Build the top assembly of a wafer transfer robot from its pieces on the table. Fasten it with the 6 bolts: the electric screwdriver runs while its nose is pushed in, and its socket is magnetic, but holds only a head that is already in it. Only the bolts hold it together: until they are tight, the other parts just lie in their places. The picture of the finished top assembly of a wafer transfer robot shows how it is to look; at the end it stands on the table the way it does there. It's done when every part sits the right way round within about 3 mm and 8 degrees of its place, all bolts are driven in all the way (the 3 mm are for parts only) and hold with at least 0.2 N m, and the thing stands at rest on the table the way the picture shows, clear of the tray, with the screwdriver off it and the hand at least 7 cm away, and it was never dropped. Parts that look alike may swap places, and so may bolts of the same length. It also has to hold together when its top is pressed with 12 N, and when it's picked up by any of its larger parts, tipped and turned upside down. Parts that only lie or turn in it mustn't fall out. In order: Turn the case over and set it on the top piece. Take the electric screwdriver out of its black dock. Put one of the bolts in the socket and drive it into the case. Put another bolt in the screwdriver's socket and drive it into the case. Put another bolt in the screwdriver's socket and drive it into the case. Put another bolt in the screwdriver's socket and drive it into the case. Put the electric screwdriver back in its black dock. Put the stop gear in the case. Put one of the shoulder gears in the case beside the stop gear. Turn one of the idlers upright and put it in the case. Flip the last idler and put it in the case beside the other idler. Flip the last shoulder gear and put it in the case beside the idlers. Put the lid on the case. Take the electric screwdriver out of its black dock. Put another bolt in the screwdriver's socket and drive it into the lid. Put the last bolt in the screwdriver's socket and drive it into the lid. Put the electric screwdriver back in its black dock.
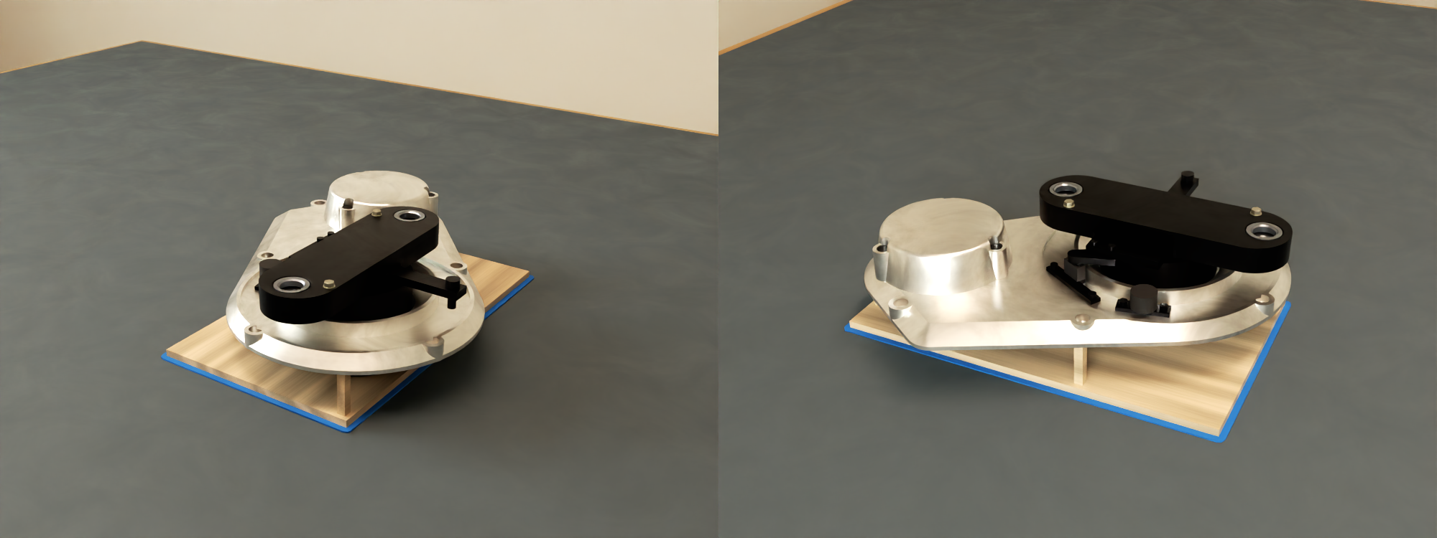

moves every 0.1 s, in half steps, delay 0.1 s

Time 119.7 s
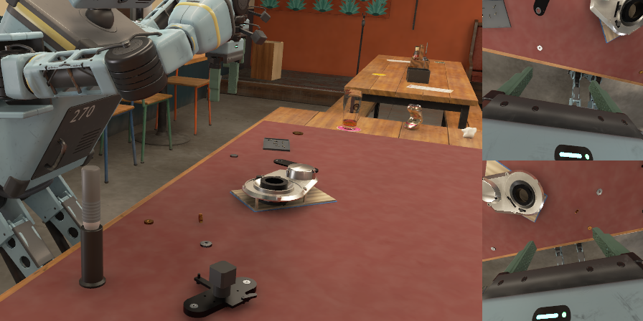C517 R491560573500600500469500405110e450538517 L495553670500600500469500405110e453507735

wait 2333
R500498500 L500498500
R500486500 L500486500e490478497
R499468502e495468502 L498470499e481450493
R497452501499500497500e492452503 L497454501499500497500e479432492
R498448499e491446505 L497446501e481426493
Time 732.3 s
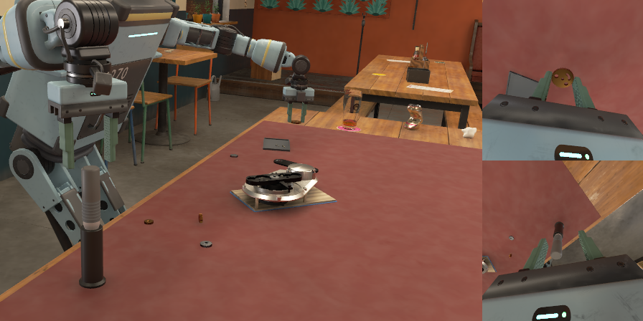C517 R441570463500600501425501434060e385533513 L556618779500600500599500517041e481544778

B500474499
B500481500
B500487501
hold
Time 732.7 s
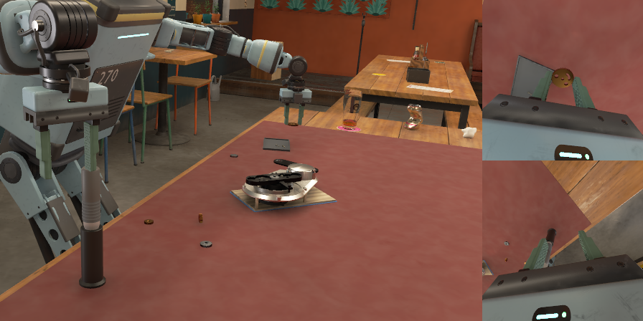C517 R436570451500600501425501434060e381533501 L552618766500600500599500516041e477544766

hold
hold
hold
hold
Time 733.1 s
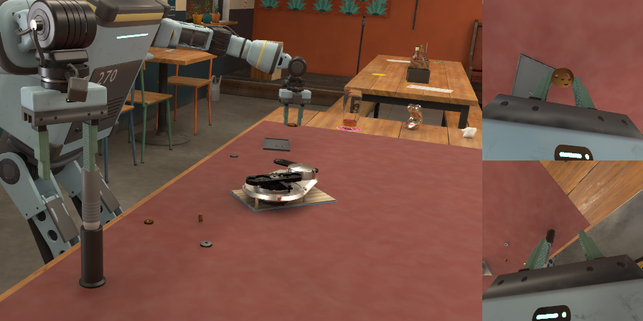C517 R437570451500600501425501434060e381533501 L552618767500600499599500516041e477544766

hold
hold
hold
hold
hold
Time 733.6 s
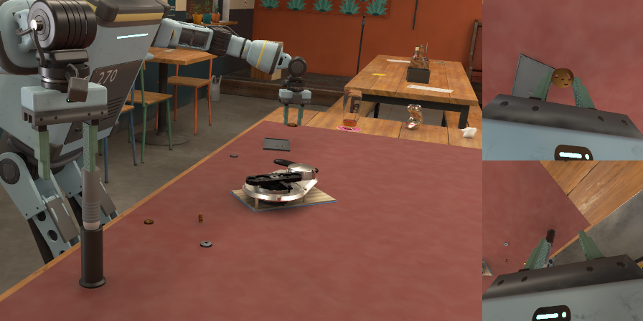C517 R436570451500600501425501434060e381533501 L552618766500600500599500516041e477544766

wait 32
L497498483500512500500
L492494461500526500500
L487488436500542500500
L485484417500554500500
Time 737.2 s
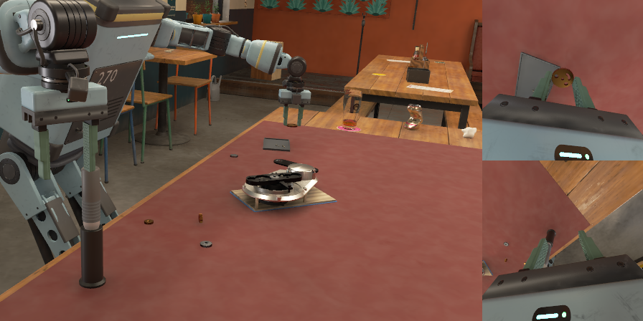C517 R436570451500600501425501434060e381533501 L551617762500600500600500507041e476544766

L483484407499562502500
L480484404499564502500
L481484402497564501500
L478484403497564501500e514494489
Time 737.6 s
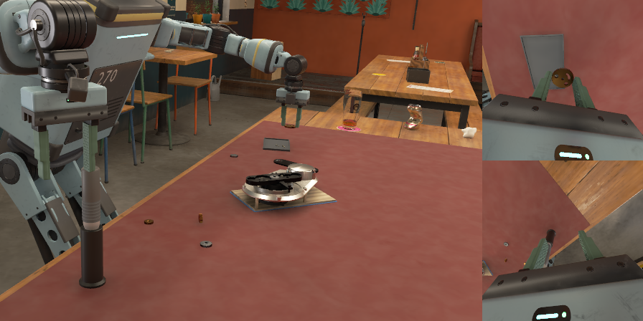C517 R436570451500600501425501434060e381533501 L547613740500600500590500457041e476543766

L480484404497564501500
L480482404500564500500
L481484402500564500500
L481486402497564501500
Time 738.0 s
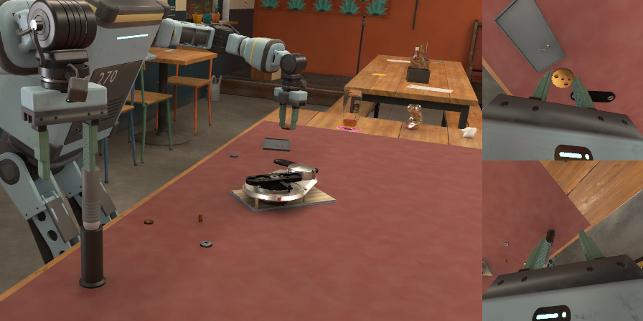C517 R436570451500600501425501434060e381533501 L543610721499600499564500423041e480543763

L480488404497564501500
L482488405498564499500e533498460
L483488403498564499500
L481490402497564501500
